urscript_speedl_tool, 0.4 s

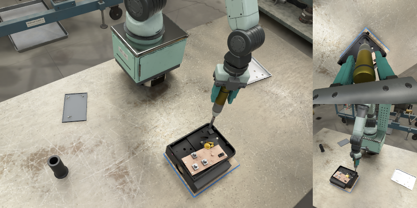R 266 595 488, -1 100 -10, 100 0 -6, 46. Camera 829, 6 80 60, 100 -8 0

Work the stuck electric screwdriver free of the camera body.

speedl(in_tool([-0.001, -0.018, 0.000, -0.08, -0.01, 0.01]), a=5)
rq_move(130)
